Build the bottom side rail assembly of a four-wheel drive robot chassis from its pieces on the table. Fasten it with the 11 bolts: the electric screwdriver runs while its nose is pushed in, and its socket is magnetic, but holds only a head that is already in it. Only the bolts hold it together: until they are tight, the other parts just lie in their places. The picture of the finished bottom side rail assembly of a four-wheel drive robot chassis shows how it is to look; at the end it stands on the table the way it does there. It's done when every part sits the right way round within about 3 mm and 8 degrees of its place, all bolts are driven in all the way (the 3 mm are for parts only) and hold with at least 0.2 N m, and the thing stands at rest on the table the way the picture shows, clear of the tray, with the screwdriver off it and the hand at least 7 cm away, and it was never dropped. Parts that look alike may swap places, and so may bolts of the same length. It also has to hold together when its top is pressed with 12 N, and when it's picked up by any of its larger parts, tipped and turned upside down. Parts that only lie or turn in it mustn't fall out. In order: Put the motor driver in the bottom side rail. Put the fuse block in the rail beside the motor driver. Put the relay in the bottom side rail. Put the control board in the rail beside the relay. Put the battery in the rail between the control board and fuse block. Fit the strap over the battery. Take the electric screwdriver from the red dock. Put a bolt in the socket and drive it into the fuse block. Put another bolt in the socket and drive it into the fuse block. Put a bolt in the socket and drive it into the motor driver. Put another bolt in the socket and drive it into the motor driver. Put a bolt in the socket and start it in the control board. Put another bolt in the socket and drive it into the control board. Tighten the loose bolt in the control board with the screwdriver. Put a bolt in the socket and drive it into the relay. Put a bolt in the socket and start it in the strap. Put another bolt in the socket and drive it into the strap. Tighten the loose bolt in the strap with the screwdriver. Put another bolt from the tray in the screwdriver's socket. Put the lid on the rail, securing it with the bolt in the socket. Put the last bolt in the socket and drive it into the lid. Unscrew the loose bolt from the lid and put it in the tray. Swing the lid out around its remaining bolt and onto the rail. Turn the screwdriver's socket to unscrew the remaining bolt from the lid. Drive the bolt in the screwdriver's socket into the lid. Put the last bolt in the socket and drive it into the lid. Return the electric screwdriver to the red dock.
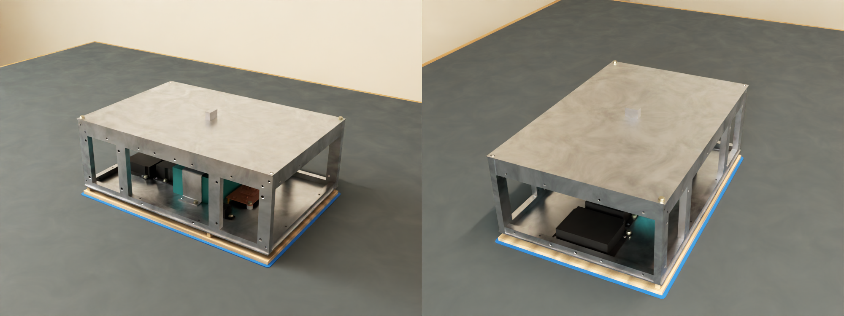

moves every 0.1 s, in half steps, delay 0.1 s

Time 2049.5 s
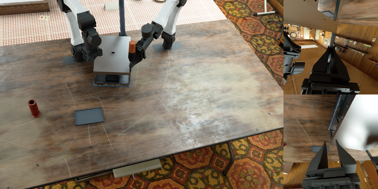C551 R453789537512597478585501552030 L512788529450523416586500449010

hold
hold
hold
hold
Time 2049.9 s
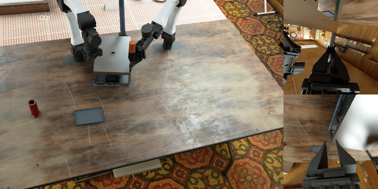C551 R453789537512597478585501552030 L512788529451523416586500449010

hold
hold
hold
L497498501
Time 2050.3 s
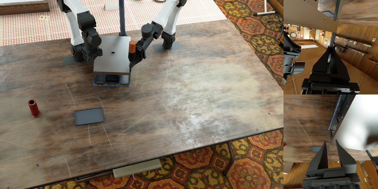C551 R453789537512597478585501552030 L512788529451523416586500449010

hold
hold
hold
hold
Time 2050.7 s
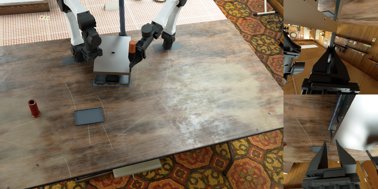C551 R453789537512597478585501552030 L512788529450523416586500449010

hold
hold
hold
hold
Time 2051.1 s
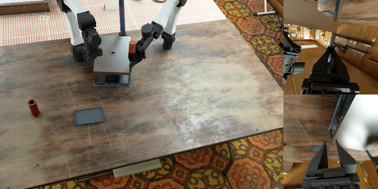C551 R453789537512597478585501552030 L512788529450523416586500449010

hold
hold
hold
hold
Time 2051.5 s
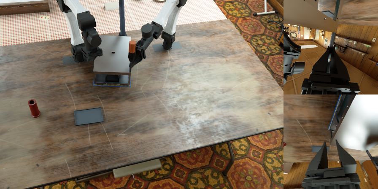C551 R453789537512597478585501552030 L512788529450523416586500449010

hold
hold
hold
hold
